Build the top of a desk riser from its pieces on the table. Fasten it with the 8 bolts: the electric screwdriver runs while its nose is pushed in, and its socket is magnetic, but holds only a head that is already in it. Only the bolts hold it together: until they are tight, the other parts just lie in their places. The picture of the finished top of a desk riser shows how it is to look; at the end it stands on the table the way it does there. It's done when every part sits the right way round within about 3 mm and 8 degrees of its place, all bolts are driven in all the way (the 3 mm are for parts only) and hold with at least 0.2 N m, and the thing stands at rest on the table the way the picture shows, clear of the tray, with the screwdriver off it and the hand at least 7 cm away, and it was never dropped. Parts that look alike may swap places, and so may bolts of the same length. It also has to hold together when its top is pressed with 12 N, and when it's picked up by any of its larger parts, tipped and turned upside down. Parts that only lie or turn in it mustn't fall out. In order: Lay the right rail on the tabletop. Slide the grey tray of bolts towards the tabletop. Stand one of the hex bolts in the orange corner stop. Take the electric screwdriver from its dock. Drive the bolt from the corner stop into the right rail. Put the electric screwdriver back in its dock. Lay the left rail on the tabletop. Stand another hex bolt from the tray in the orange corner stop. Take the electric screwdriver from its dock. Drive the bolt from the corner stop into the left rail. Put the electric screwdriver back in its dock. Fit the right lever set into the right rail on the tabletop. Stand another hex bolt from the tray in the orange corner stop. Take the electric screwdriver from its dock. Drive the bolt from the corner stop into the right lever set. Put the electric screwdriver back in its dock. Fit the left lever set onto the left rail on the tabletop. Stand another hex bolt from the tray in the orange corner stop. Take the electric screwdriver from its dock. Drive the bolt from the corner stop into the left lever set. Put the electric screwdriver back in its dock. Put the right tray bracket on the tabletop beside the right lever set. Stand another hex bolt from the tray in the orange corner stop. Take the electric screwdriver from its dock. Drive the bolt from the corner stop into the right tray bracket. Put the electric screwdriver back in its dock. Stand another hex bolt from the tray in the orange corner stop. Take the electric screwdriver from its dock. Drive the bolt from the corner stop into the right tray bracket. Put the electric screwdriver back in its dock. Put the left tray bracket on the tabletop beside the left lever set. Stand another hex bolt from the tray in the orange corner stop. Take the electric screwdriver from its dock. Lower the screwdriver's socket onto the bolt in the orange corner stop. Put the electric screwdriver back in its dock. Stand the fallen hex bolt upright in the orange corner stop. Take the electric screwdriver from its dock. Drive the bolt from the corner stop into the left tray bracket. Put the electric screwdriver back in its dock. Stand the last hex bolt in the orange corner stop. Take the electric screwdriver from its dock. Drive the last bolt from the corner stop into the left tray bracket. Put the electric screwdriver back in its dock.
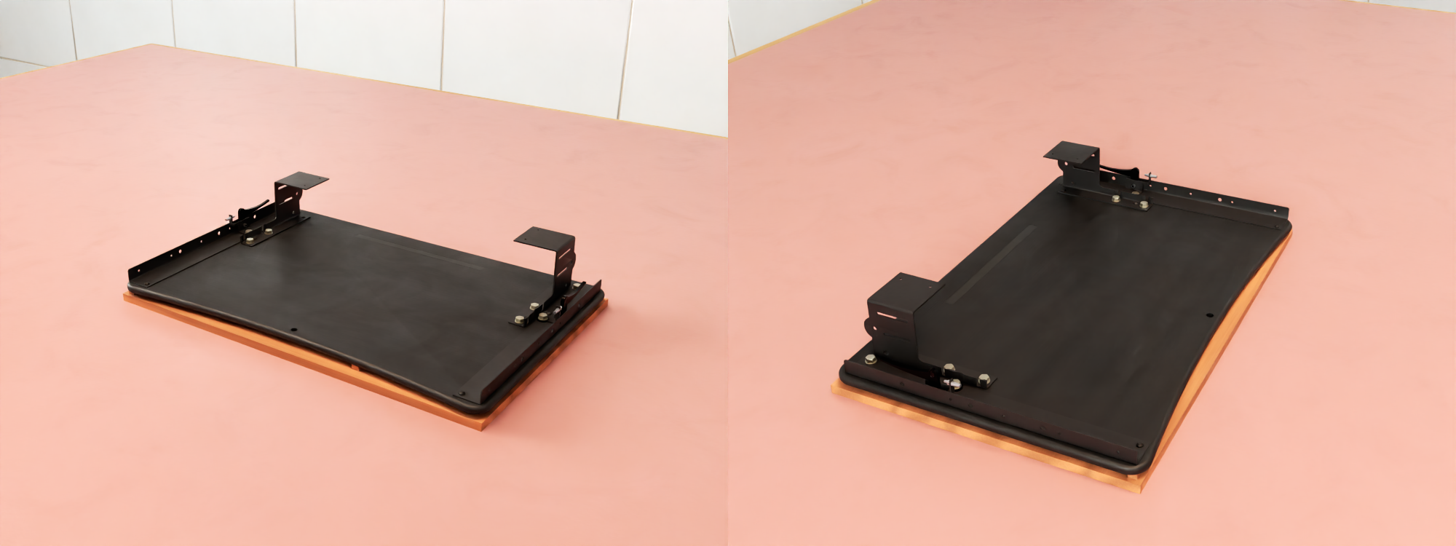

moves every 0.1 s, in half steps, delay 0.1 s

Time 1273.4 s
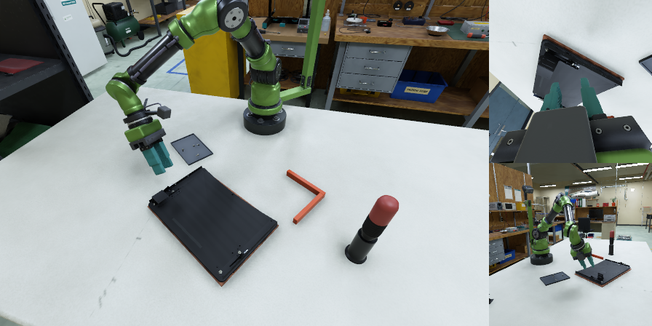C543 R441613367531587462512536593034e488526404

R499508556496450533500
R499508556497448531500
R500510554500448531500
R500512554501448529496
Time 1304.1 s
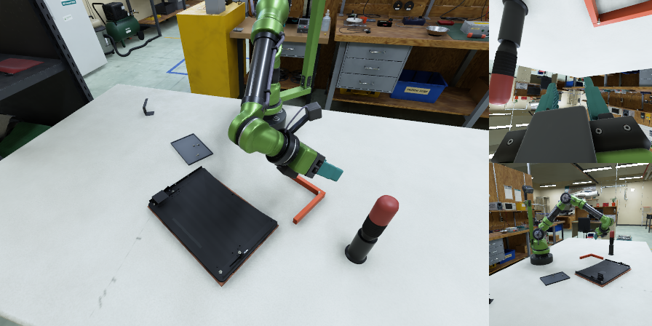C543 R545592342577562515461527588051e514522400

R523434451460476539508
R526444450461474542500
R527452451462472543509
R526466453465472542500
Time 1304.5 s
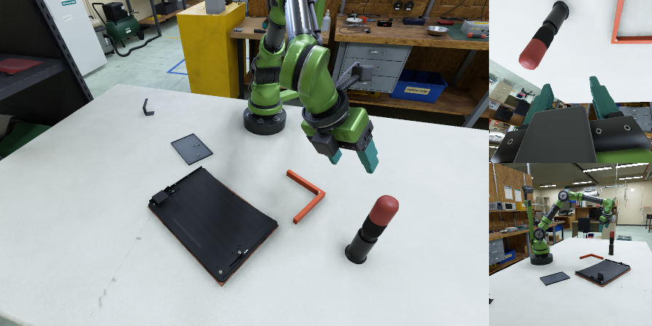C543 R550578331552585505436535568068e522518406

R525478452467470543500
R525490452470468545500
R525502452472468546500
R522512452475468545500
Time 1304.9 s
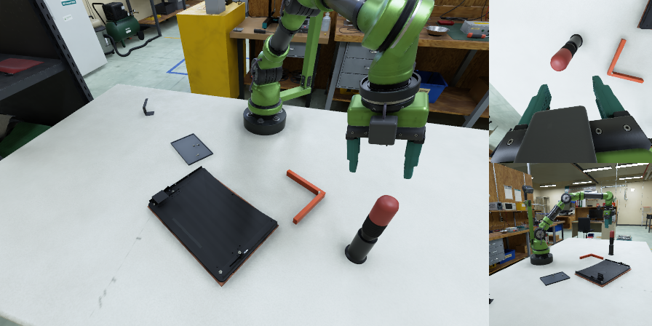C543 R555574320521597491412522543070e531522403

R520518456476470544500
R515524467483478532500
R509526482491488518500
R502520492
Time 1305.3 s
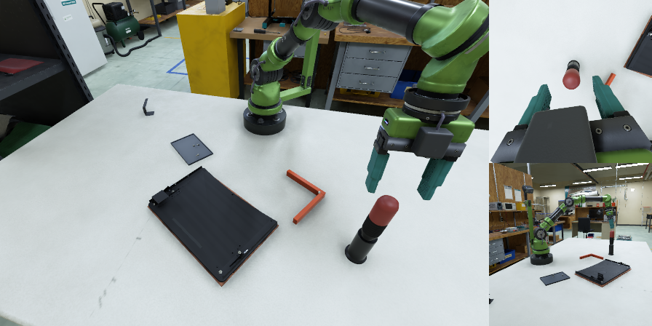C543 R559578312496597478403501523070e540528400

hold
hold
hold
hold
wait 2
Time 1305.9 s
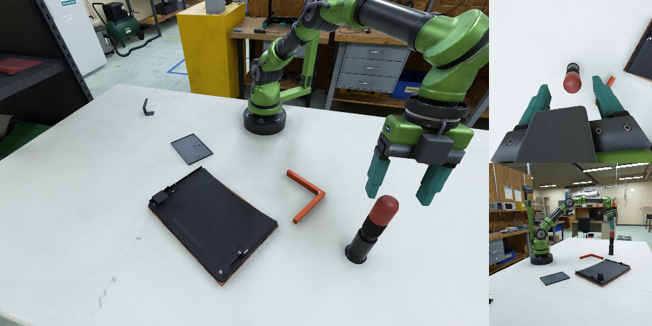C543 R559580312495597477402500522070e541529400

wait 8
R500502500500500500491
R500520500
R499540502500500500485
R501556503
R500562500499500502482
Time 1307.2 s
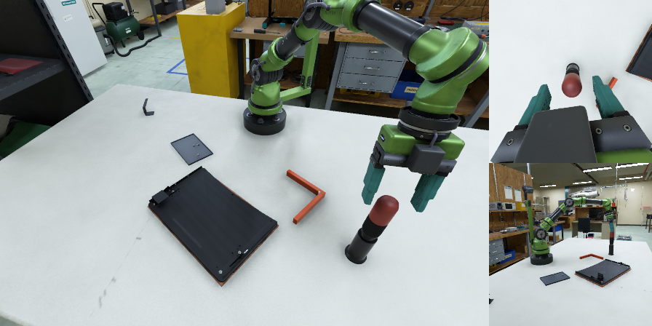C543 R559586312495597477402500522065e541528400

R500560500
R499550502500500500497
R500536500
R500524500498500499496
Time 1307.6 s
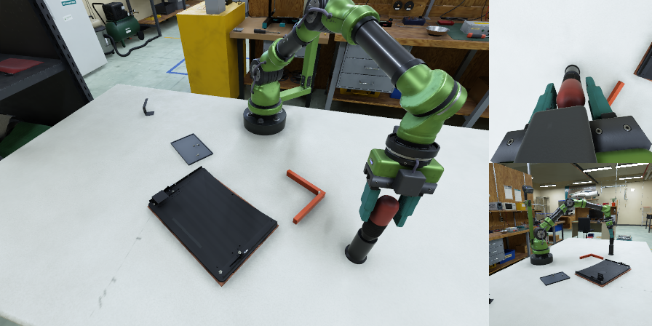C543 R559598312494597477402499522049e542529399

R500512500
R500502500500500500460
R500500500500498500460
R500500500500498500490
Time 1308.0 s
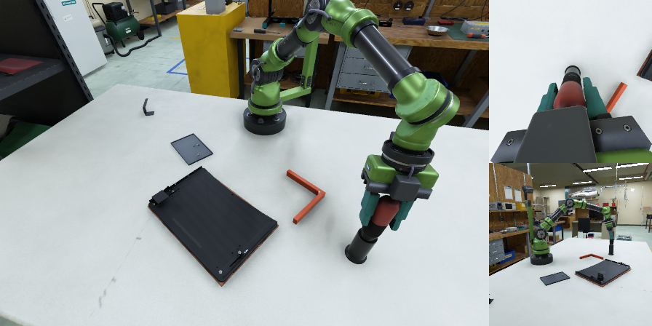C543 R559600312495597477402500522041e543529399

R500500500500500500490
R500498500500500500490
R500494500
R500488500
R500472500
R500454500
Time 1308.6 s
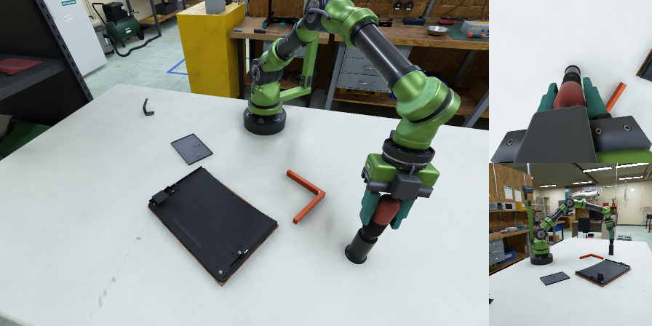C543 R559599312495597477402500521041e542529399

R500440500
R500430500
R498432499
R498438499
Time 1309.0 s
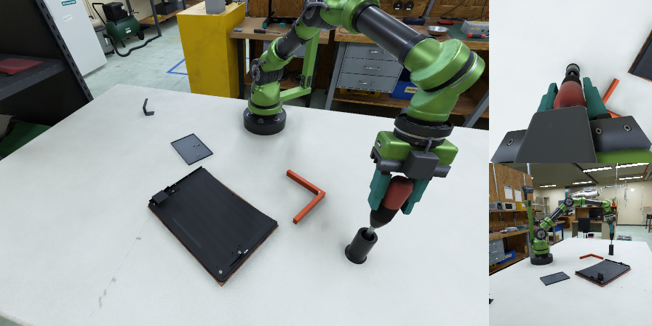C543 R560586312495597477402500521041e542528401

R500452500
R500466500
R500482500
hold
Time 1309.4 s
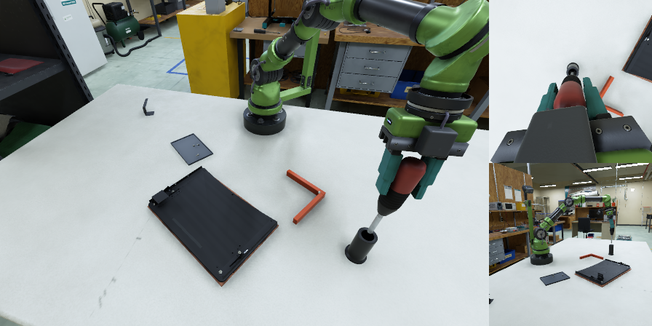C543 R559577312495597477402500521041e541528400

hold
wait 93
R499496502500502500500
R495490516500504500500
R490486536500508500500
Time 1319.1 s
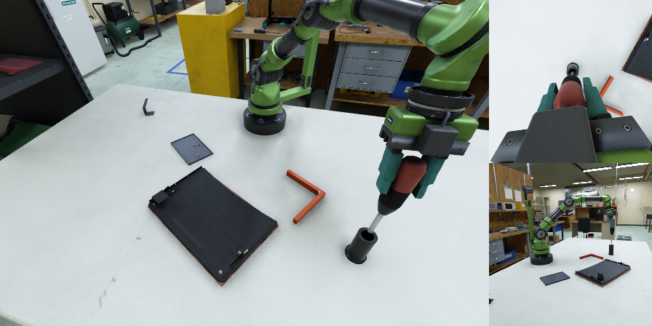C543 R559576312495597477402500522041e541528400

R483492562500514500500
R478504583502520501500
R475514590502522501500
R475520590500522500500
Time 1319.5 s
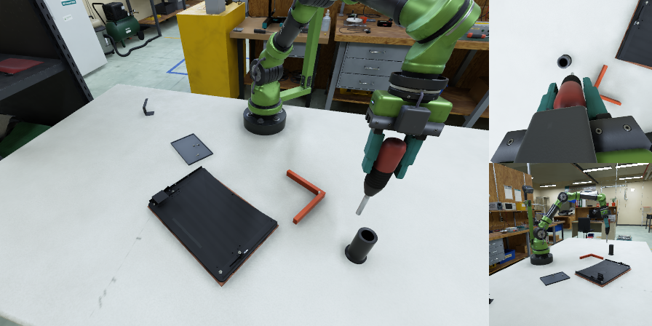C543 R556576325492597477405500532041e539517413

R475522588500522500500
R477524584502520501500
R479524576502518501500
R484524565500516500500
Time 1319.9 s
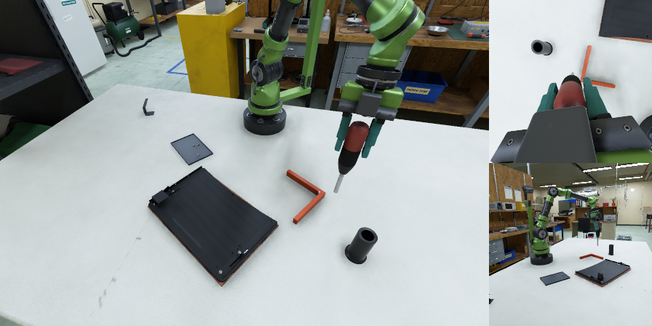C543 R550581344489597478411500546041e533508429

R488524542500510500500
R493522524
R497512510500502500500
hold
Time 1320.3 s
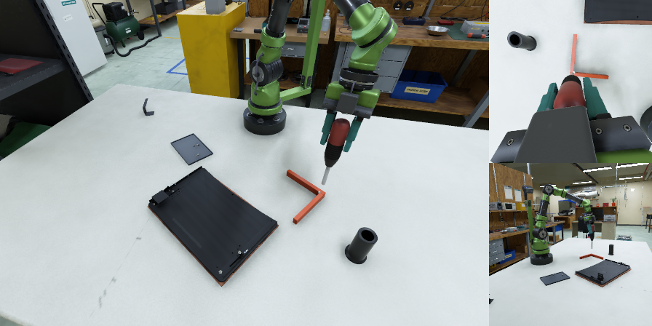C543 R547587354487597479415500553041e529506435

hold
hold
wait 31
R500500500
R499516502
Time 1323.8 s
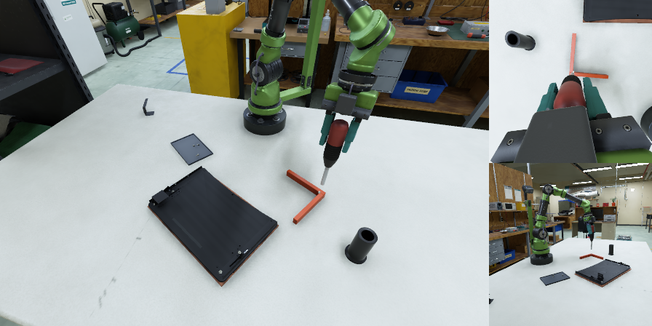C543 R547587354487597479416500554041e529506435

R499532502
R501534503503500499500
R501528503
R499514502
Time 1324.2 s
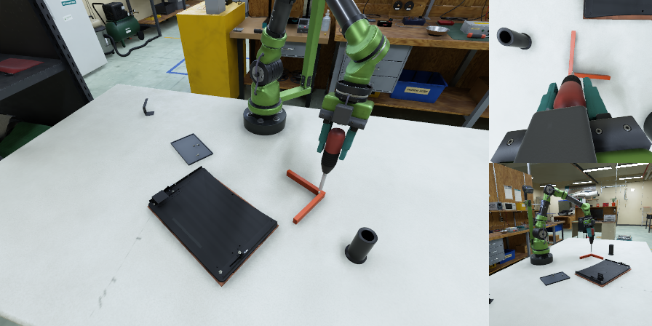C543 R547594355487597480416500554041e530506434

hold
R500498500
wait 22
R497498501
R497498501498500499500
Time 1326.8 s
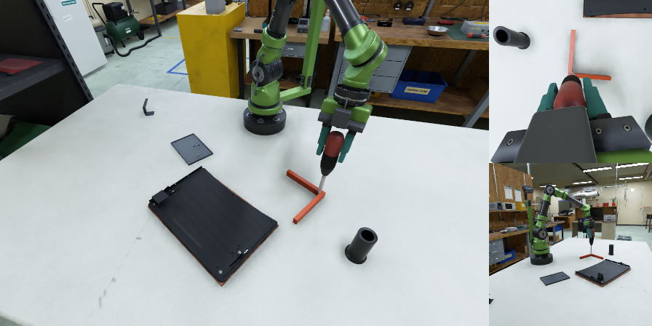C543 R547595355487597480416500554041e531507433

R499500502
R500504500
R500504500
R500504500
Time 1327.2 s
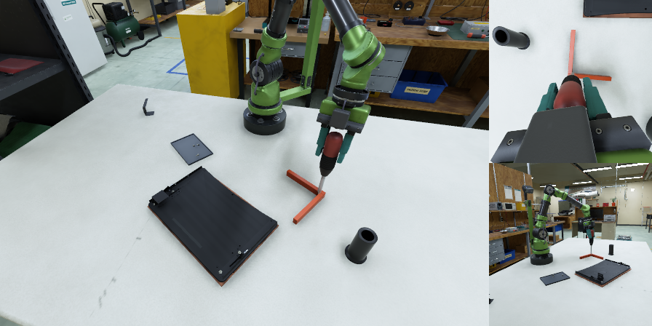C543 R547596355488597480416500554041e530507433

hold
hold
hold
hold
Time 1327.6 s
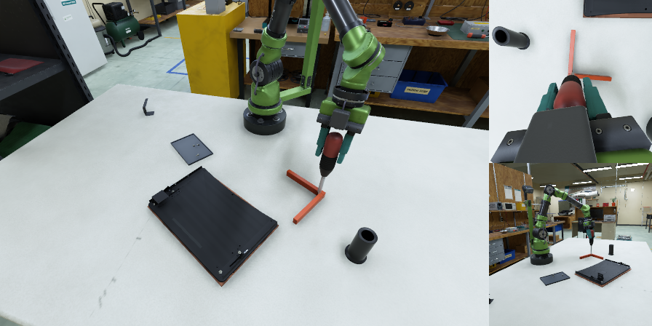C543 R547596355487597480416500554041e530507433

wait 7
R503502499
R505504499500494500500
R504504498500482500500
R503502499501472498500
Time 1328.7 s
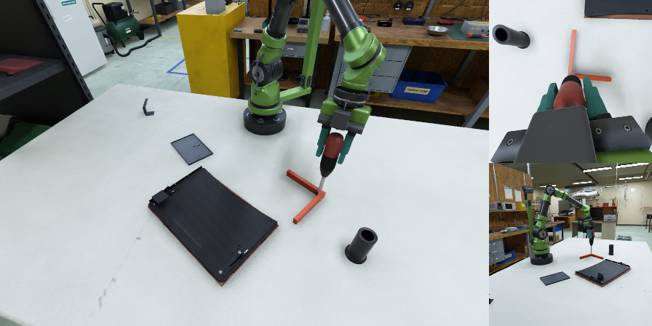C543 R547596355487597479414500550041e531507433

R503502499499470497500
R503502499498470499500
R503502499500468500500
R503502499501468498500
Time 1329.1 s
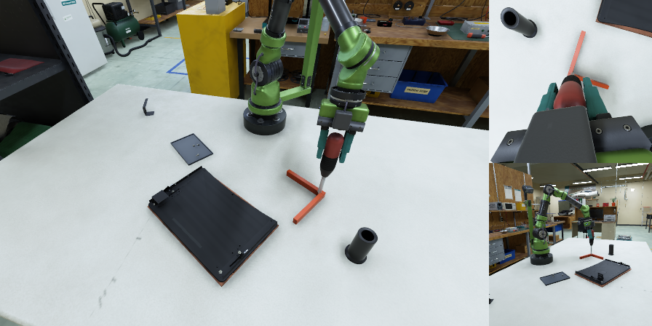C543 R547596355493597477405500530041e529506434

R503502499499470497500
R503500499499470497500
R503500499500470500500
R503500499500470500500
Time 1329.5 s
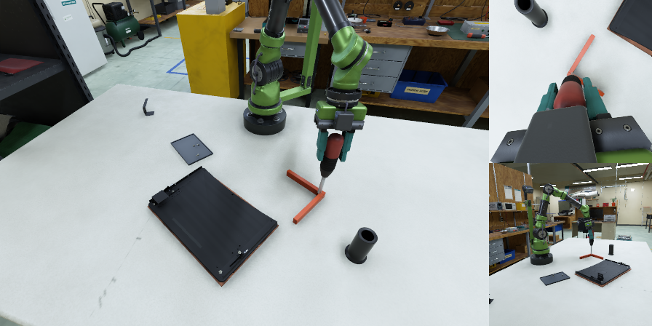C543 R548597355498597476400500507041e527506434

R502500501499470497500
R500500500499476497500
R503500499500488500500
R503500499500496500500
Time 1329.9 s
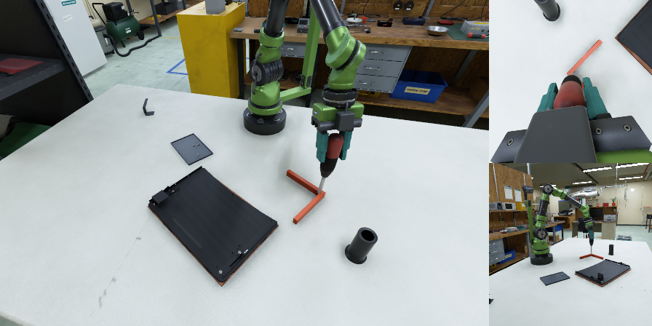C543 R548597355503597476401500487041e525505435

hold
R500500500
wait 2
R500496500
R500490500
R500480500
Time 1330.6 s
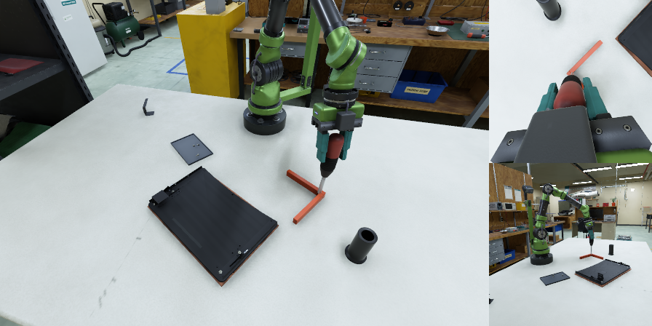C543 R548597355503597476401500487041e526505435

R501470498
R501466498
R500466500
R500472500
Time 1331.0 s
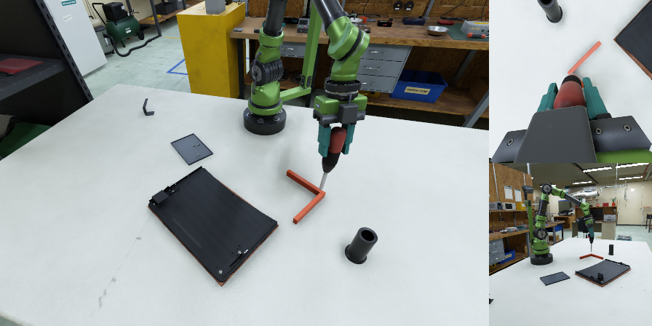C543 R548591354503597476401500487041e524505436

R500480500
hold
R500496500
hold
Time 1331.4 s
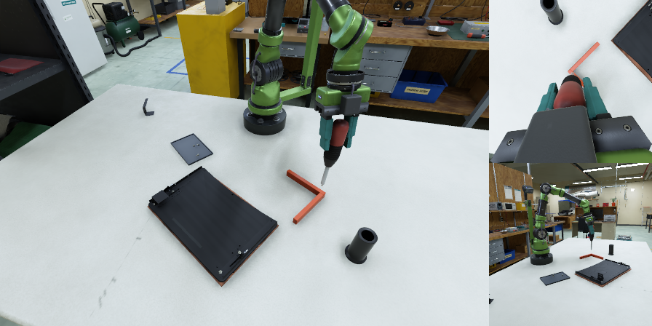C543 R548587354503597476401500487041e523505438

hold
hold
hold
hold
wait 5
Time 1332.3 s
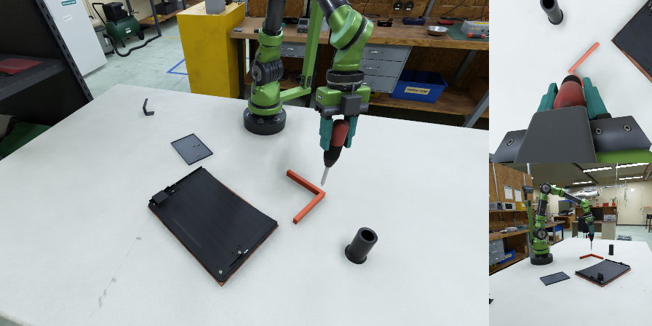C543 R548587354503597476401500487041e523505438

hold
hold
hold
hold
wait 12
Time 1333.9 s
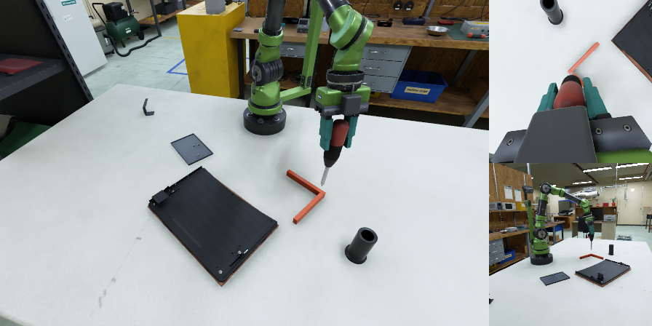C543 R548587354503597476401500487041e523505438

hold
hold
hold
hold
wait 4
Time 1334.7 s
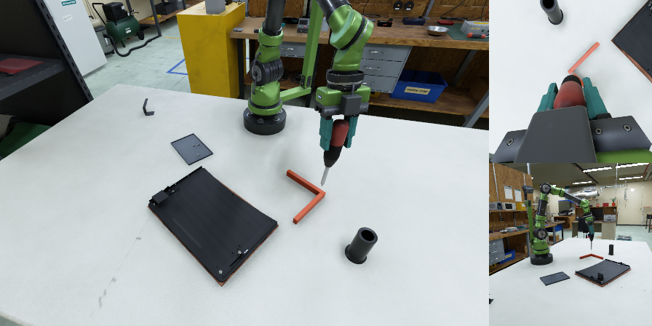C543 R548587354503597476401500487041e523505438

hold
hold
hold
hold
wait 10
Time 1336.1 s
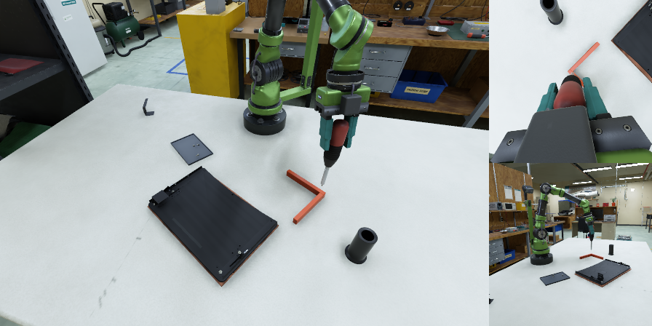C543 R548587354503597476401500487041e523505438

hold
hold
hold
hold
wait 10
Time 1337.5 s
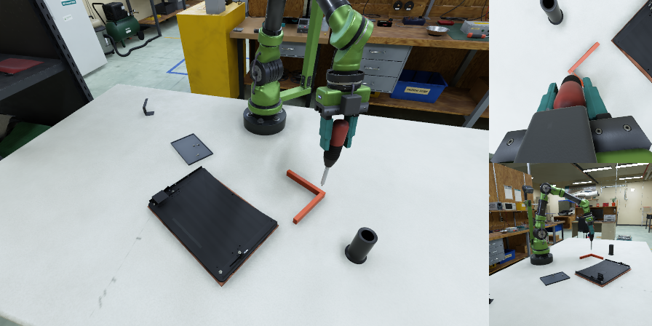C543 R548587354503597476401500487041e523505438

hold
hold
hold
hold
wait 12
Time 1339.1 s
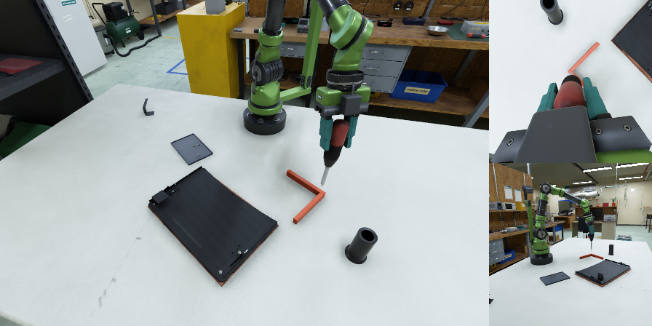C543 R548587354503597476401500487041e523505438

hold
hold
hold
hold
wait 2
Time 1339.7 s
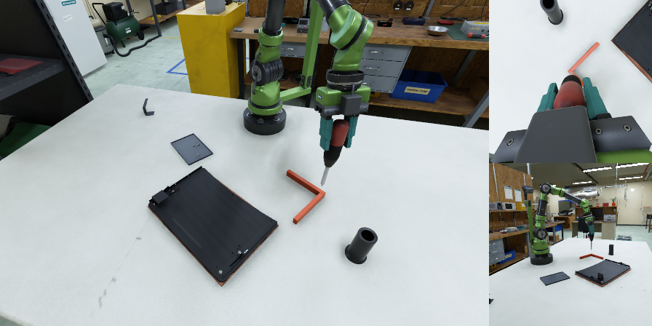C543 R548587354503597476401500487041e523505438

hold
hold
hold
hold
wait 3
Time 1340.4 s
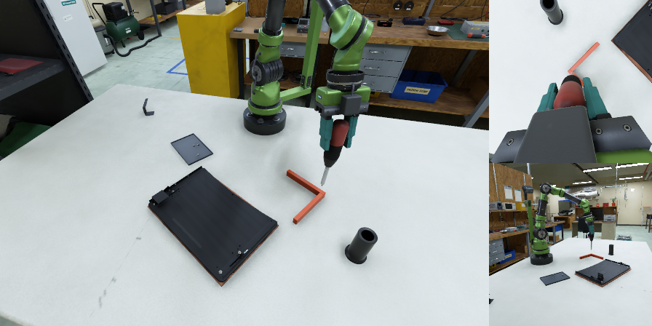C543 R548587354503597476401500487041e523505438

hold
hold
hold
hold
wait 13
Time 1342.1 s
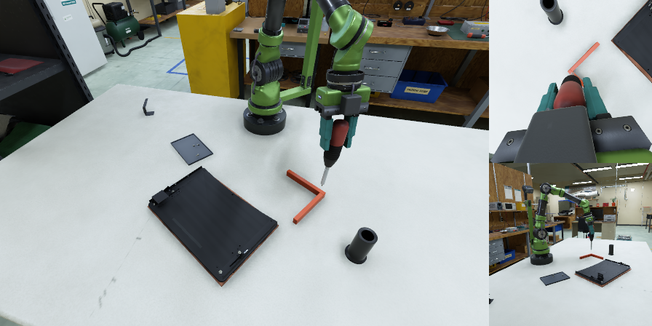C543 R548587354503597476401500487041e523505438

hold
hold
hold
hold
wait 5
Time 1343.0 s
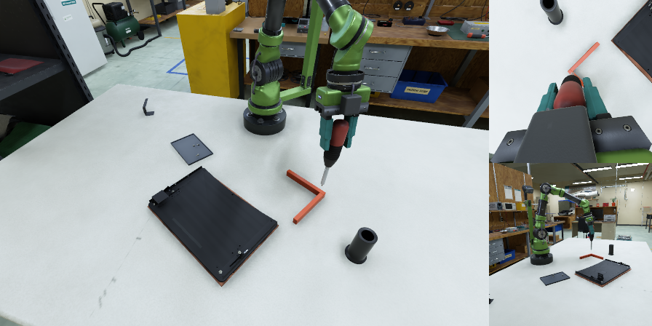C543 R548587354503597476401500487041e523505438

hold
hold
hold
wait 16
R490490501500506500500
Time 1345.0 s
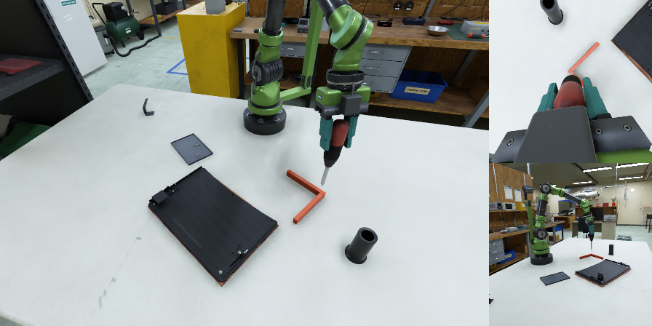C543 R548587354503597476401500487041e523505438

R473480502501516498500
R448474501501530498500
R427474500502544501500
R412478503502552501500
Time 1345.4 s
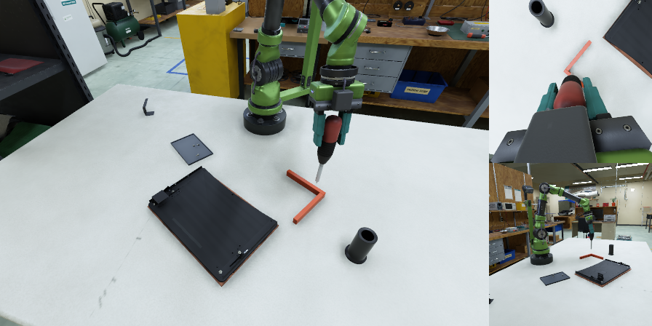C543 R542584355501597477400501499041e521504440

R404484505503556499500
R398490506503558499500
R398492506502558501500
R398494506501556503500
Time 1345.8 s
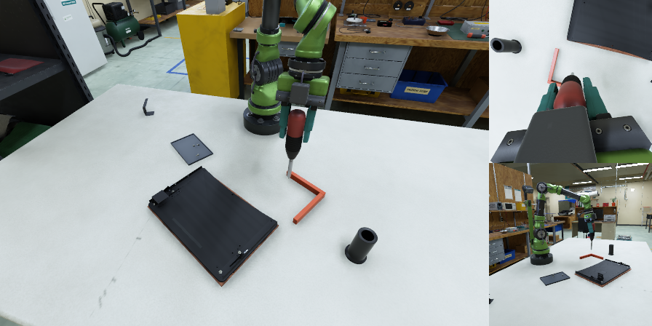C543 R521581355492598480409501540041e518504442

R399496504501556503500
R399498504502558501500
R399498504501558503500
R399502504501556503500
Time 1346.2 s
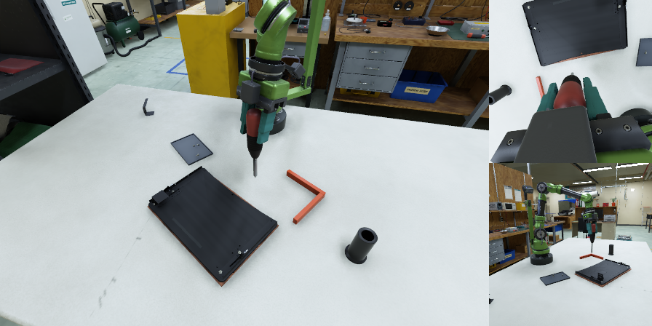C543 R499580357483598487435499576041e518504439

R399506504499556502500
R401508505498556503500
R402510508500556504500e490514452
R403514509500554504500
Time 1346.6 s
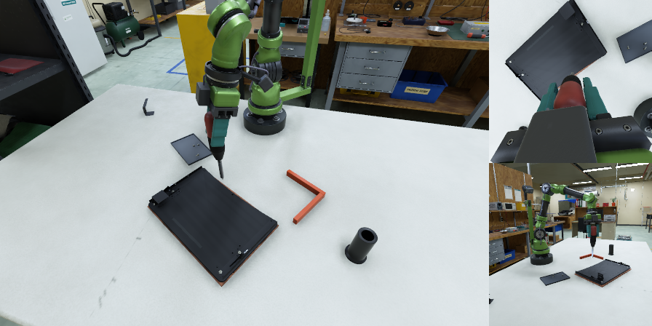C543 R476582358478597495473498596041e518506430

R407516507500554504500
R416516507500548504500
R429514509500542504500
R449514507501530503500
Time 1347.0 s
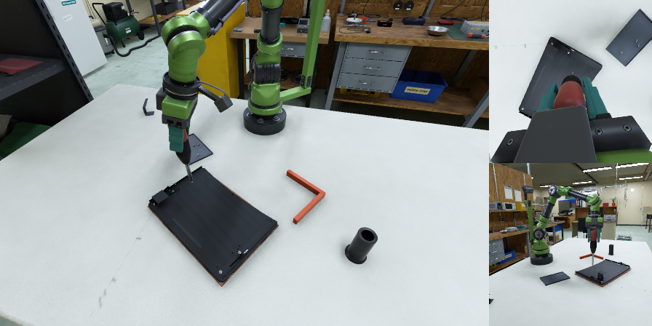C543 R456585359475597505514498599041e514511417

R470516503499518502500
R486512501499508502500
R495504501
hold
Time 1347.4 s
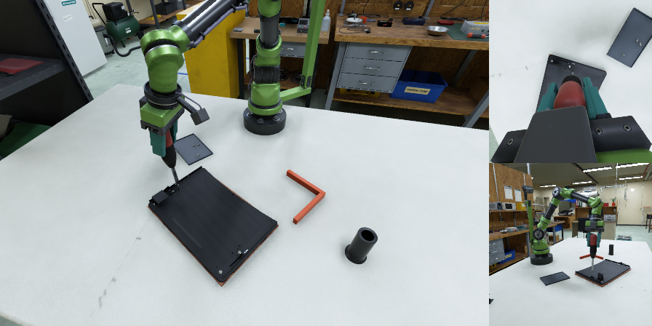C543 R448589360475596509530499595041e512514412

hold
hold
hold
hold
hold
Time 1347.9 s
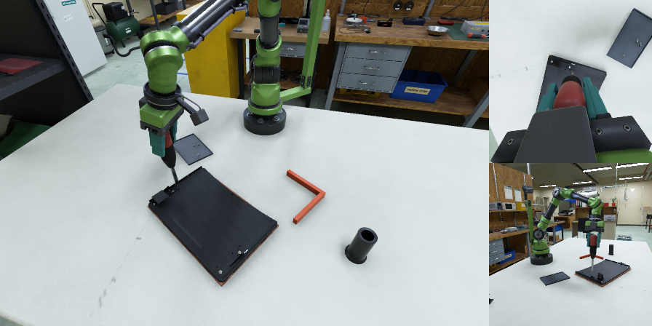C543 R448589360475596509530499596041e512514412

hold
hold
hold
hold
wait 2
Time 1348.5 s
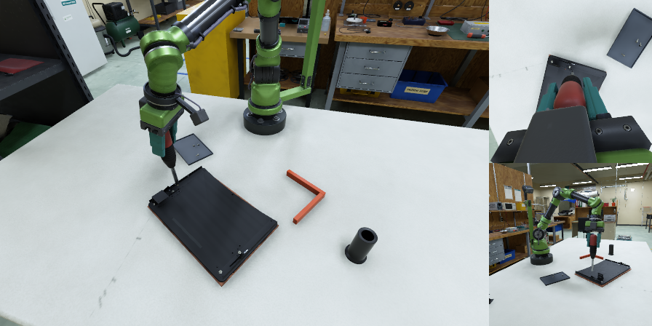C543 R448589360475596509529499596041e512514412

hold
hold
hold
hold
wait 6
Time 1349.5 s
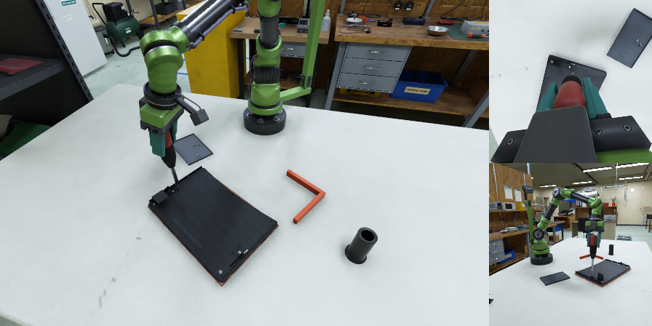C543 R448589360475596509529499596041e512514412

hold
hold
hold
hold
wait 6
